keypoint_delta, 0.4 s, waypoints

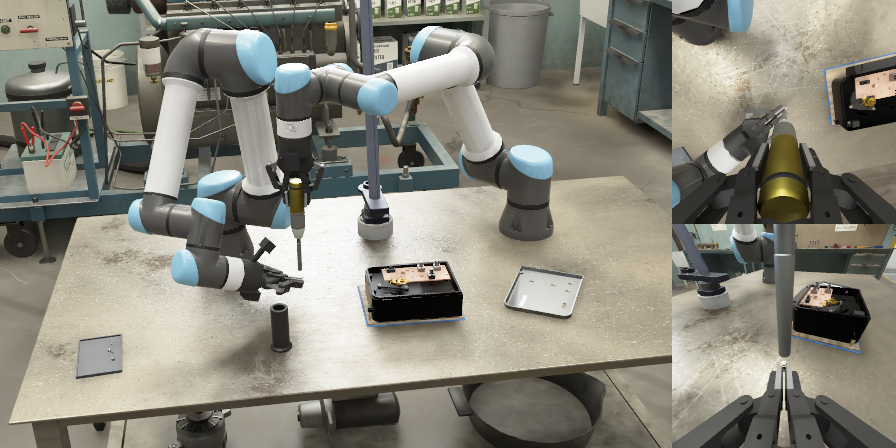R -126 973 1752, 82 39 43, 46 0 -89, 2. L -108 757 1762, -1 100 0, 99 1 -13, 36. Camera 1045, -1 43 90, 100 3 0

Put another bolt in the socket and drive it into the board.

R500500500502500496498500504 L503504502491500508508501490
